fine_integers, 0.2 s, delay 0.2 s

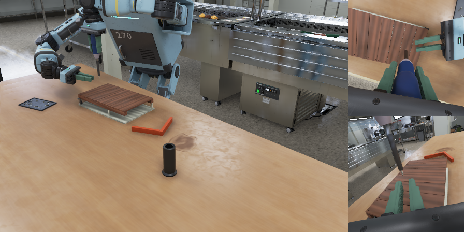R 486 -7 126, -22 97 -14, 98 22 -3, 12. L 472 35 263, 0 0 -100, -22 -98 0, 34. Base. Camera 1590 935 619, -81 -38 -44, -42 91 0
48645,-659,12585,-11533,-13929,-9606,1195,47247,3497,26267,-31192,3472,31,3431,0,0,0

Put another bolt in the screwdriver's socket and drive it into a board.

53426,-2433,14811,-14467,-8684,-9552,1195,45500,11576,26149,-31195,3457,53,2013,5,16,0
